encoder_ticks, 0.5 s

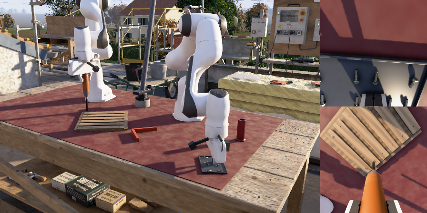R joints 29 -14 9 151 5 42 -51, 388 -105 988, 0 2 -100, 100 -7 -1, 34. L joints -42 38 2 115 -3 26 -91, 518 738 775, 0 0 -100, -81 -59 0, 1. Camera 1625 1195 1341, -80 -52 -28, -55 84 1
2375,1888,2152,3767,2100,2529,1462,34,1575,2485,2070,3359,2015,2348,1010,1

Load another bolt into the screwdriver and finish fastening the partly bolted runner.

2374,1888,2152,3765,2099,2530,1462,25,1576,2485,2070,3359,2014,2348,1010,0
